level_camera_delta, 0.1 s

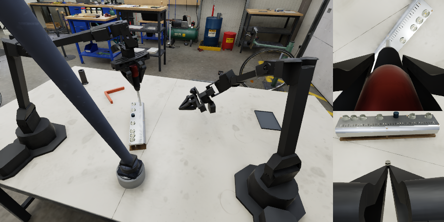R 74 474 647, -82 57 -6, -10 -5 99, 2. L -123 322 623, 9 100 1, -74 7 -67, 35. Camera 571, 0 60 80, 100 -1 0

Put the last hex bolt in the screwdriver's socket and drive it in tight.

R458494495498498508498 L500500500500500500489
